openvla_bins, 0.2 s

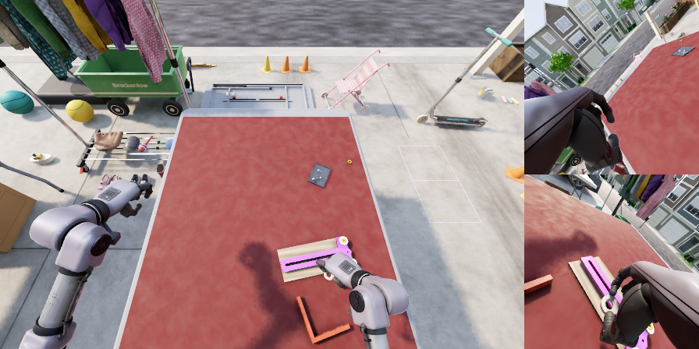R 225 335 728, 0 53 85, -60 -68 42, 15, tips 15 25 108, 23 66 109, 5 45 64, -12 43 56, -28 40 52. L -360 81 657, 0 29 96, -35 90 -27, 9, tips 16 -29 108, 22 -63 110, 5 -43 74, -11 -40 66, -27 -37 59. Base. Head 0 58. Camera 1627, 0 -53 -85

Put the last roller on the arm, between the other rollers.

130 127 129 128 127 127 1 128 128 128 128 128 128 128 128 128 128 128 128 128 128 128 128 128 128 128 128 128 23 128 128 128 128 128 128 128 128 128 128 128 128 128 128 128 128 128 128 128 128
